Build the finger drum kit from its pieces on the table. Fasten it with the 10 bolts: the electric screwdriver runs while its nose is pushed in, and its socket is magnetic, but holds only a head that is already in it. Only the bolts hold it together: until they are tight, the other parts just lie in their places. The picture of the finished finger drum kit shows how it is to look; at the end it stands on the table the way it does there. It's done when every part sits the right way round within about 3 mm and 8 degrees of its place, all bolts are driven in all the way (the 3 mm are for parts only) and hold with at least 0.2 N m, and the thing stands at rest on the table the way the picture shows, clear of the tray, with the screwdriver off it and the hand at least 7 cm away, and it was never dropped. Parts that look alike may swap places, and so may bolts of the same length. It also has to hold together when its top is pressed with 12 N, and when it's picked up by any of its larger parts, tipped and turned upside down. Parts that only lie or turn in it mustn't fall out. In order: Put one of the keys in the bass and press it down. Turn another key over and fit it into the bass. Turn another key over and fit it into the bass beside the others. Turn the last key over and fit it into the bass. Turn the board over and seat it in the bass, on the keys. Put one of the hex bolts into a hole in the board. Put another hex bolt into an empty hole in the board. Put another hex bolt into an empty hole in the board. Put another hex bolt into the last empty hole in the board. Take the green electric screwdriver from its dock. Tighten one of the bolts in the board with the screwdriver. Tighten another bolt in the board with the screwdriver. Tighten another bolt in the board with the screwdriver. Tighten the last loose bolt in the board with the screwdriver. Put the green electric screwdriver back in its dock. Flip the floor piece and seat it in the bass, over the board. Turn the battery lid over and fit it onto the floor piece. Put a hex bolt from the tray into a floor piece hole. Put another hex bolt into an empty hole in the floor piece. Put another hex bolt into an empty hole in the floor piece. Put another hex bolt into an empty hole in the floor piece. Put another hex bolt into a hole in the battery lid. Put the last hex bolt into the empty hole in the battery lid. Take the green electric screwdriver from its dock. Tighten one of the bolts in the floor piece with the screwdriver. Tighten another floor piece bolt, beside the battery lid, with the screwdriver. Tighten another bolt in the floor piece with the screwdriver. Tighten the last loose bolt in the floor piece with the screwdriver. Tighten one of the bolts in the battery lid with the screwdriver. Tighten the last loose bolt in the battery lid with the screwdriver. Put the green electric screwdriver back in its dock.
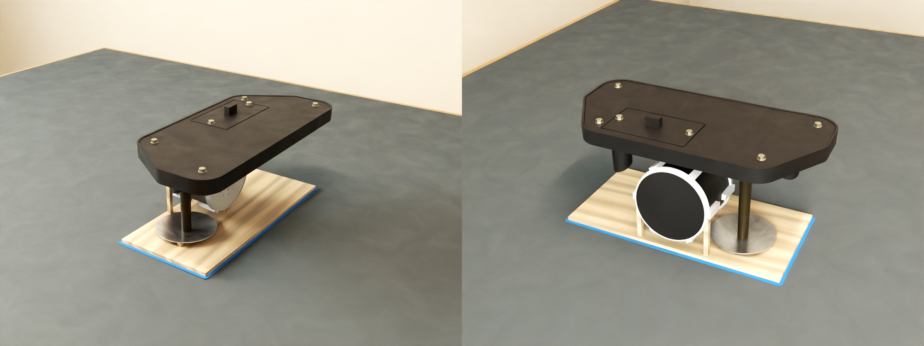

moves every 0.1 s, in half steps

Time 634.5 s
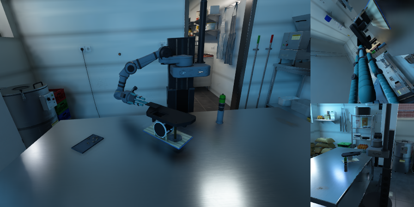C522 R475591489572500430500600500032e451540545

R517502484
R519500482
R515500485
R509500492
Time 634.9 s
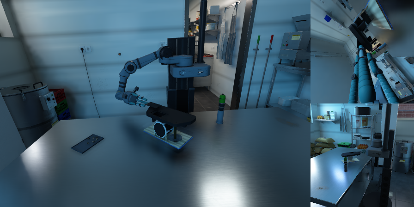C522 R479592486572500430500600500032e451538542

hold
hold
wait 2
R502500500
R504500497
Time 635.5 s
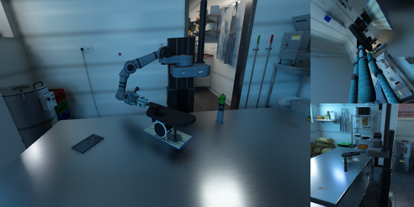C522 R479592485572500430500600500032e451538541

R507500493
R508500490
R509500492
R507500493
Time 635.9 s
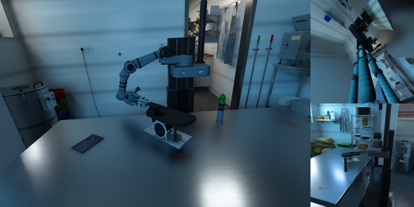C522 R481592484572500430500600500032e451538540

R507500493
R507500493
R507500493
R507500495
